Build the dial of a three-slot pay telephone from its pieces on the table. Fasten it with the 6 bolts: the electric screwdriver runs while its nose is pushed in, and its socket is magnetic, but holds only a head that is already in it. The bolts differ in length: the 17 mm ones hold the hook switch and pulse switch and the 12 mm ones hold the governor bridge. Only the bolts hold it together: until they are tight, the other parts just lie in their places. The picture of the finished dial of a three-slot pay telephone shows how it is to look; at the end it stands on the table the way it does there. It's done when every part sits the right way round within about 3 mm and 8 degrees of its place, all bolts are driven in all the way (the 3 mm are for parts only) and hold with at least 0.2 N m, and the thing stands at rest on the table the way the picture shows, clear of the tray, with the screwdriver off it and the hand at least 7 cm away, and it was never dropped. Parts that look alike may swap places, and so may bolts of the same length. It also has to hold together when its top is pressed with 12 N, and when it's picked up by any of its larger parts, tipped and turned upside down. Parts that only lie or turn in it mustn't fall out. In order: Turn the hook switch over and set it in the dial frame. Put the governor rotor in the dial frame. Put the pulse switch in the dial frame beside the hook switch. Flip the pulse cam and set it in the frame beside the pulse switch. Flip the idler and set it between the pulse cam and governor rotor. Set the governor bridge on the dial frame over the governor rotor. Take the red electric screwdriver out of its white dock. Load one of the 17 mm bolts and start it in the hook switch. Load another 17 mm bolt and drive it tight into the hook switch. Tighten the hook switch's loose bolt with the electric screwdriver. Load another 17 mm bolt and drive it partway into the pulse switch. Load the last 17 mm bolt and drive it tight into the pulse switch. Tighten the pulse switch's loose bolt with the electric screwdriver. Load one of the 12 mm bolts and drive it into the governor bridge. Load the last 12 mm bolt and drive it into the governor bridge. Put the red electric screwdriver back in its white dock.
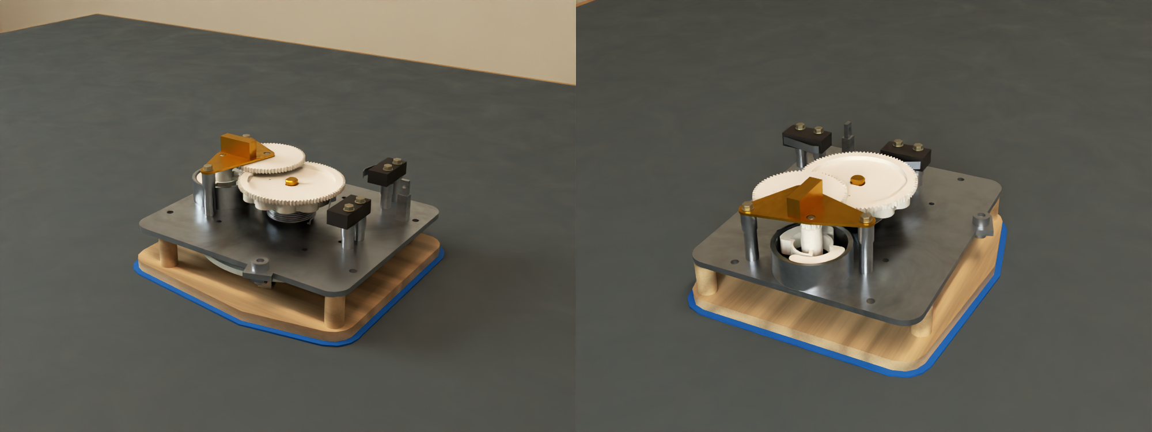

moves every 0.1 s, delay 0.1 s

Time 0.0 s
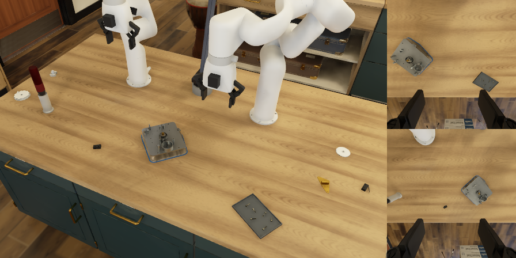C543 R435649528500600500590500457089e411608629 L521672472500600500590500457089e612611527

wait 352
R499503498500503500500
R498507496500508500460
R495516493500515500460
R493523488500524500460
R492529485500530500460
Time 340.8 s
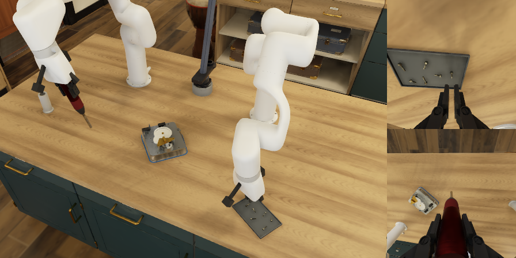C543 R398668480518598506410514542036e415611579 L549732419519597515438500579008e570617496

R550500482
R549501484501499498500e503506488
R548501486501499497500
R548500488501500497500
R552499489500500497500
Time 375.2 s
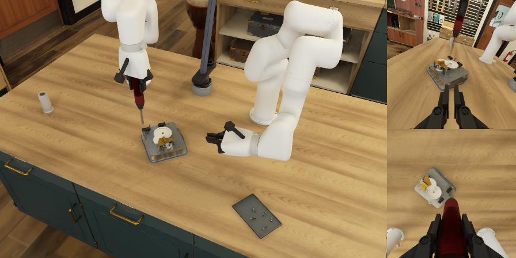C543 R450677501500600501410500543036e434603606 L516715474411519541536475590008e590613502

R501502499
R501502499
R501502500
R500502500
R500502500
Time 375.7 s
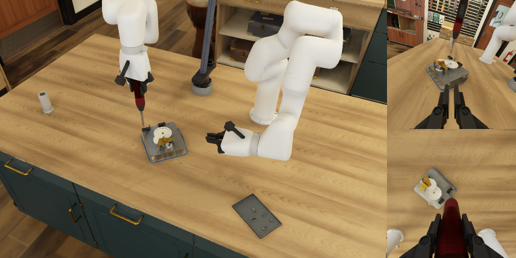C543 R450679501500600501410500543036e434603605 L516715474411519541536475590008e590613502

R500502500
R500502500
R500502500
R500502500
R500502500
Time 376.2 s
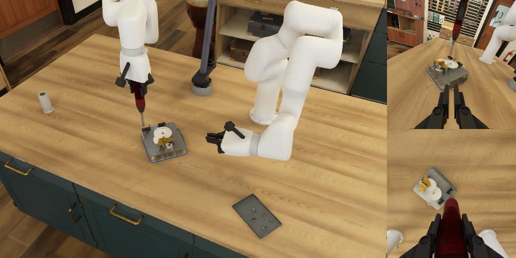C543 R450681501500600501410500543036e434603605 L516715474411519541536475590008e590613502

R500501500
R501501500
R501501499
hold
R500499500
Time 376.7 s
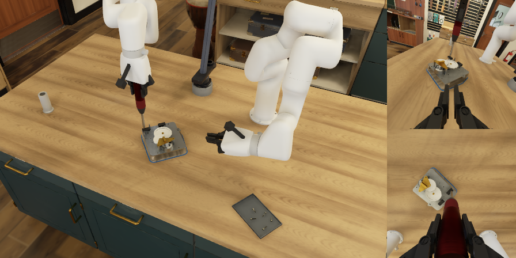C543 R450682501500600500410500543036e434603605 L516715474411519541536475590008e590613502

hold
hold
hold
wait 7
R500499499
R500499497
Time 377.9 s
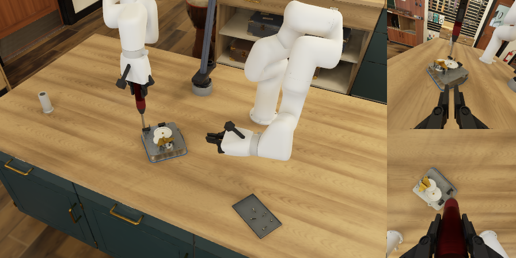C543 R450682501500600500410500543036e434603605 L516715474411519541536475590008e590613502

hold
hold
R501499500
hold
R501500501
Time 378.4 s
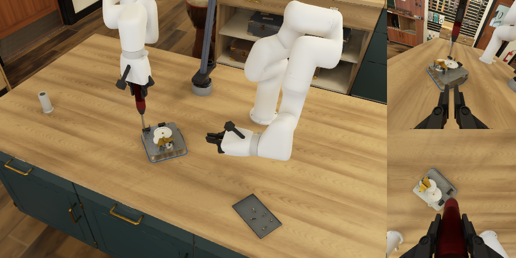C543 R451682500500600501410499543036e434603604 L516715474411519541536475590008e590613502

hold
R500500501
hold
R499500501
R498500500
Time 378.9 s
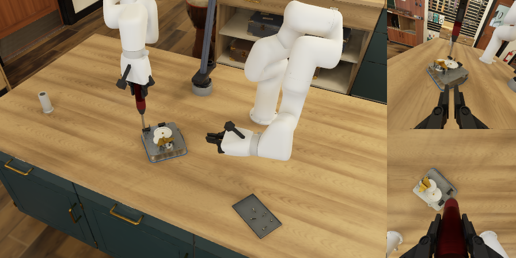C543 R451682500499600500410499543036e434603604 L516715474411519541536475590008e590613502

hold
R499499499
R500499499
R500499498
R501499499
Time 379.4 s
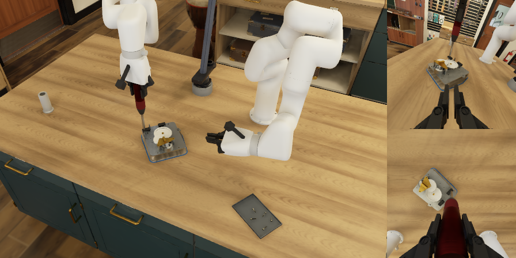C543 R450682500500600501410500543036e434603604 L516715474411519541536475590008e590613502

R502499499
R502499500
hold
R501499501
R501499502
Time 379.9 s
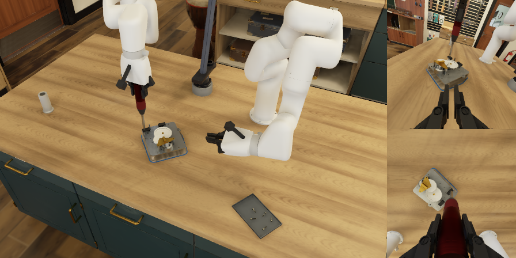C543 R451682500499600501410499543036e434603603 L516715474411519541536475590008e590613502

R500500502
R499500502
R498499500
R499500499
R500500498
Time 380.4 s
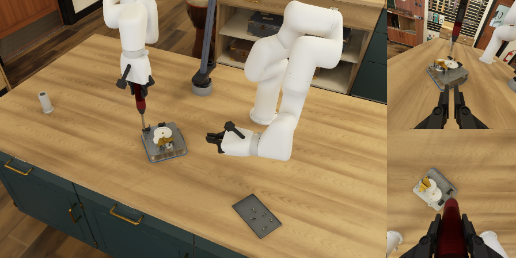C543 R450682500500600500410500543036e434603605 L516715474411519541536475590008e590613502

hold
hold
hold
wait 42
R500502500
R500504500
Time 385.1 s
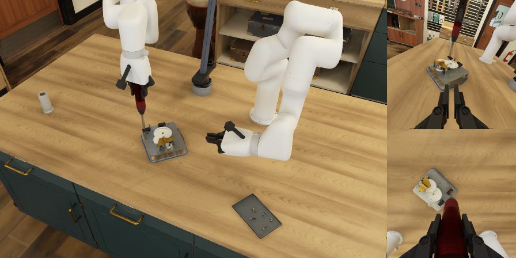C543 R451682500500600501410499543036e434603604 L516715474411519541536475590008e590613502

hold
R500504500
R500504500
R500505500
hold
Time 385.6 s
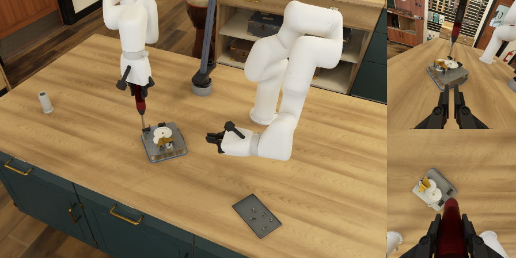C543 R451683500500600501410499543036e434603603 L516715474411519541536475590008e590613502

R500505501
hold
hold
R500505500
hold
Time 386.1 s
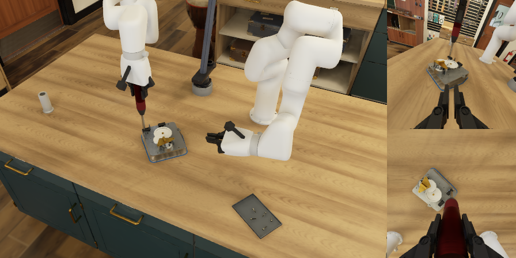C543 R451683500500600501410499543036e434603604 L516715474411519541536475590008e590613502

hold
hold
hold
hold
hold
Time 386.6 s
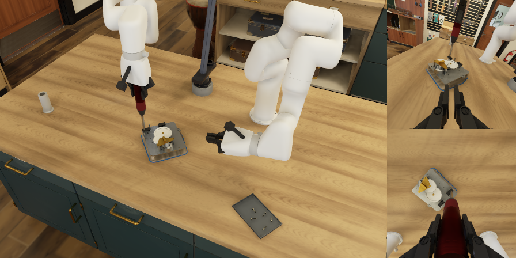C543 R451683500500600501410499543036e434603603 L516715474411519541536475590008e590613502

hold
hold
hold
hold
hold
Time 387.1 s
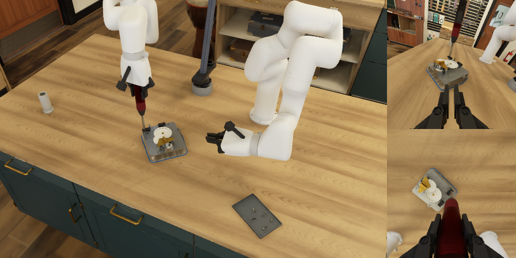C543 R451684500500600501410499543036e434603603 L516715474411519541536475590008e590613502

R500501501
R499496501
R499493500
R500490499
R500489499
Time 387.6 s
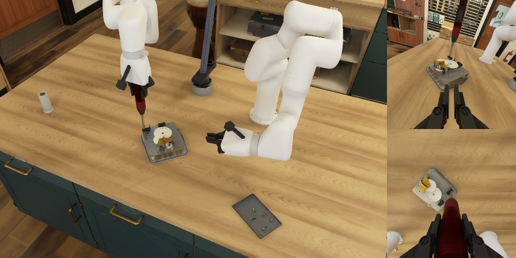C543 R450683500500600500410500543036e434603604 L516715474411519541536475590008e590613502

hold
hold
hold
hold
hold
hold
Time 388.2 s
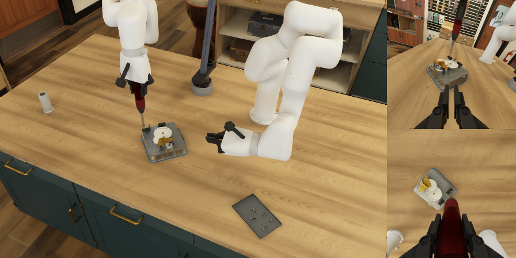C543 R450680500500600501410500543036e434603604 L516715474411519541536475590008e590613502

R500498500
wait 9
L501500500
R500497500 L506499498
R500495500 L512498494500500499500
R500491500 L517497490499500494500
R500487500 L518497490498501488500
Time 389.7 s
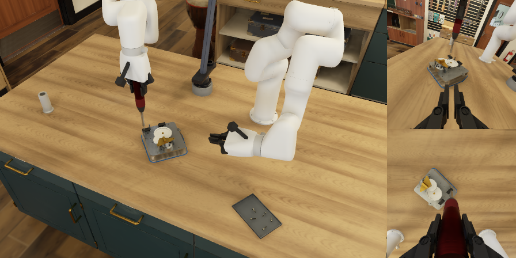C543 R450679500500600501410500543036e434603604 L520715472411521540535475590008e590613502

R502482498500500499500 L512499489497501480500
R505480495500500498500 L507502487497501474500
R513484488501500496500 L506504480496501474500
R521490481502499495500 L508505471495500476500
R530495475503499493500 L508505461495499478500
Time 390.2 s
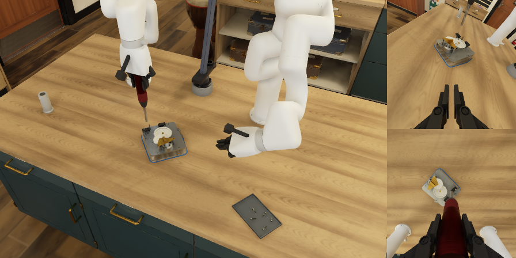C543 R454671496504600501410503543036e434603602 L526715463427557539524468592008e583607514

R535497472503499491500 L509506455496499480500
R537500472503499491500 L512507453496499481500
R538499472502500491500 L513507453495499481500
R539498474502499491500 L517507454495498482500
R539498476503499491500 L520507455495498483500
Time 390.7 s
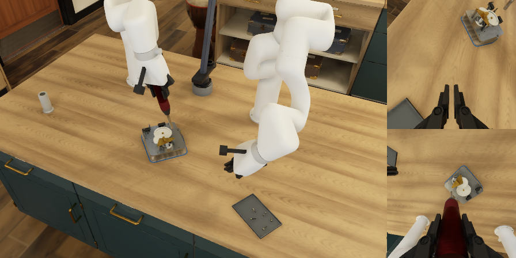C543 R474670481520598507411515542036e434608582 L532719438452582532510469595008e582610507

R540498477503499491500 L525506454495498482500
R535498480502500492500 L525506458495498483500
R526498484501500494500 L525507457494498482500
R517499491500500496500 L524507461494498480500
R508498496 L518505470492497478500
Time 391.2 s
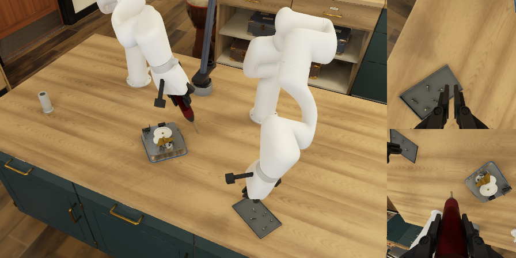C543 R492671471532594512413525542036e437618565 L546722414481596522497477597008e581616495

L515504479490496476500
L510506488490497476500
L506509494491498479500
R500498500 L503514498493498485500
L501518501496499492500
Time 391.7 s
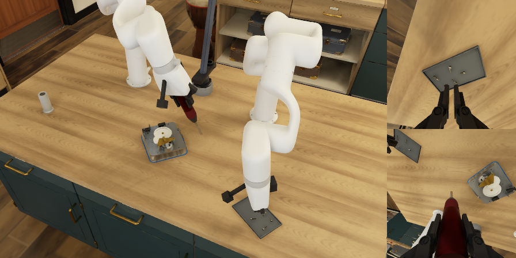C543 R493670470533594511413526542036e437619564 L552726405519598505486497599008e572619492

L501517502499500496500
L501511501
L499505500
hold
hold
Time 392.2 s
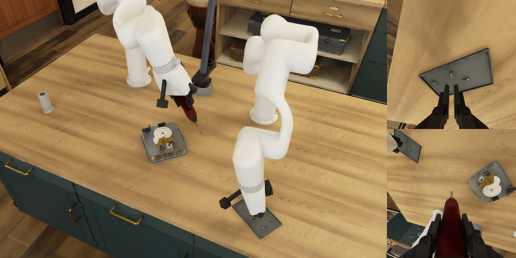C543 R493670470533594511413526542036e437619564 L552732405524597504485500599008e569621491

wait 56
L500501500
L500503500
L501506500500499500500
L501506500
L500506500500499500500
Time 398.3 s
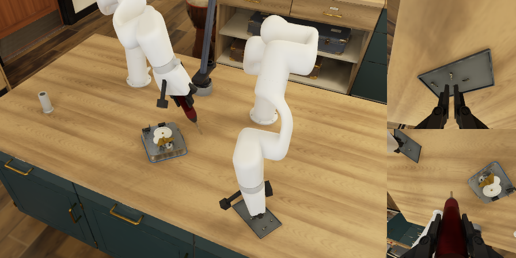C543 R493670470533594511413526542036e437619564 L552733405524597504484500599008e569622490

L500505500
L500506500500499500500
L501505499
L500505500
L500505500
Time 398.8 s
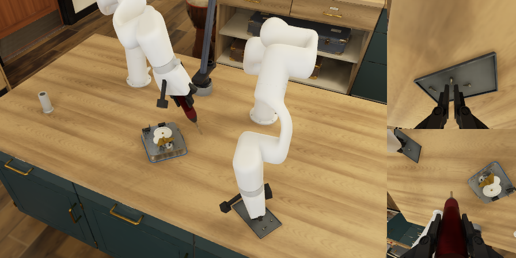C543 R493670470533594511413526542036e437619564 L552736405524597504483500599008e569623489

L500505500
L500504500
L500502500
L500502500
L501503500
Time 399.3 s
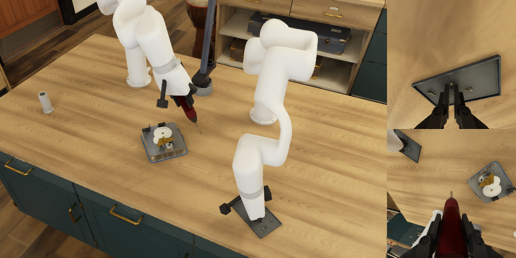C543 R493670470533594511413526542036e437619564 L552738405524597504483500599008e569624488

L501503500
L500500500
hold
hold
hold
L500500500
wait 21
L500500500500500500495
hold
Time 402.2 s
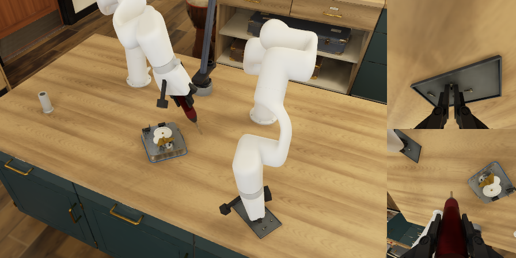C543 R493670470533594511413526542036e437619564 L552739405524597504483500599008e569624488

hold
hold
hold
hold
hold
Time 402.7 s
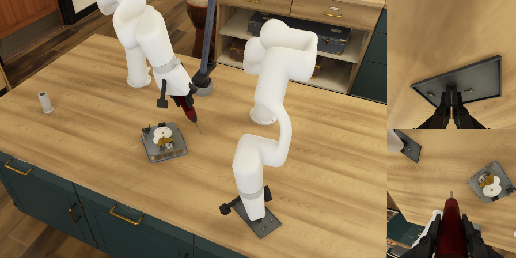C543 R493670470533594511413526542036e437619564 L552739405524597504483500599002e569624488

L500497500
L500493500
L500487500
L499482501500500501500
L495480506502501503500
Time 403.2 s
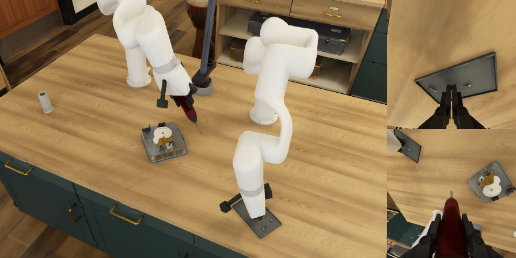C543 R493670470533594511413526542036e437619564 L552735405524597504483500599002e569623489

L489481513504502506500
L481483523506503511500
L476486530508504516500
L474488536509506519500
L474490541510506520500
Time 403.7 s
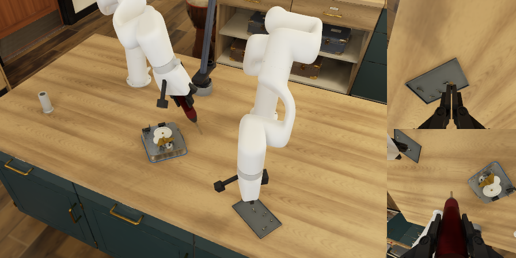C543 R493670470533594511413526542036e437619564 L543725416505599512490488599002e573616496

L476489544510506522500
L478489545509506523500
L480488544508506523500
L481487545508506524500
L484487546507505525500
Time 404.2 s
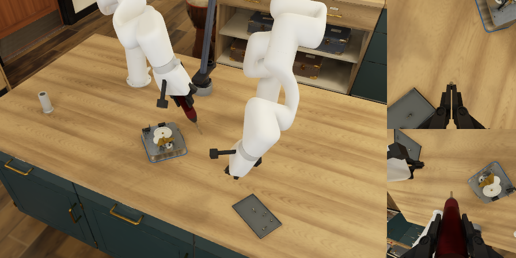C543 R493670470533594511413526542036e437619564 L531719440469591529511473596002e578609508

L486487546506505525500
L487487545506505525500
L489487542505504524500
L490491537504503521500
L489497528503502515500
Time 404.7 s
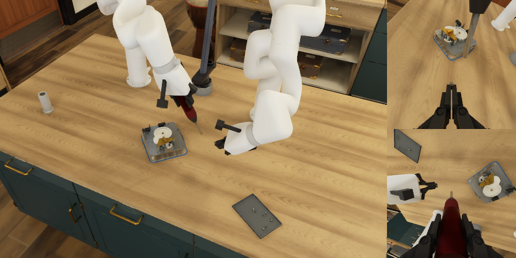C543 R493670470533594511413526542036e437619564 L524712464437566541531473591002e579605520

L488505521502501509500
L486510515
L486511511
L487510509
L489509507
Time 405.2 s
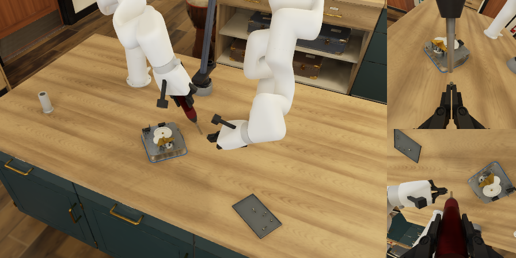C543 R493670470533594511413526542036e437619564 L517716474431558543535475590002e578605520

L493507505
hold
L499501501
hold
hold
hold
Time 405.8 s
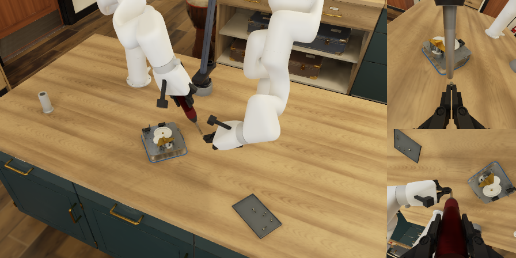C543 R493670470533594511413526542036e437619564 L514718475431558543535475590002e578605519

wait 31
R500499500
R501501501
R501502501
R502503501
R502503502
R502503502
R501502501 L500499500
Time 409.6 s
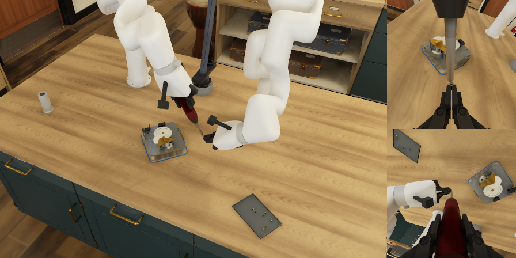C543 R494672471533594511413526542036e438618564 L514718476431558543535475590002e578605519

R500501501
R500502501
R500501500
R501501500
R501501501
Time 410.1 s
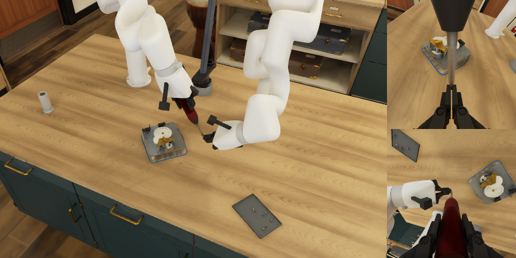C543 R494674471533594511413526542036e438618565 L514718475431558543535475590002e578605519

R501502501
R501503501
R500499500 L500499500
hold
hold
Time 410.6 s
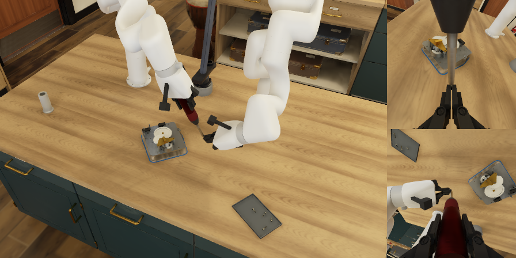C543 R494674471533594511413526542036e438618565 L514718476431558543535475590002e578605519

R500499500
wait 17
R501499500
R502500499
hold
hold
R501500501
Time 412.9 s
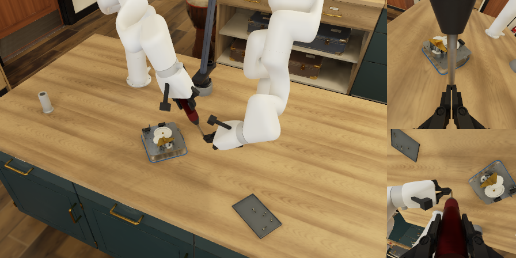C543 R495674471533594512413526542036e438618564 L515718476431558543535475590002e578605519

hold
hold
R500500500501503500500
R500500500503509501500
R501500500505514502500
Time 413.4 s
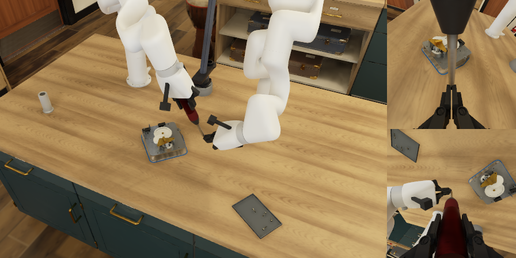C543 R495674471533594511414525544036e438618565 L515718476431558543535475590002e578605519

R501500500506516502500
R501501500506517502500
R500500500506517501500
R501500500505516502500
R501500500506516502500
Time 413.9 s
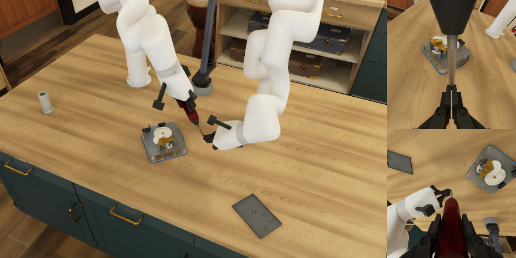C543 R495674471533594512430516570036e439618565 L514718476431558543535475590002e578605519

R501498500506516502500
R500499500506517502500
R500499500506516502500
R501500500506516502500
R501500500506516502500
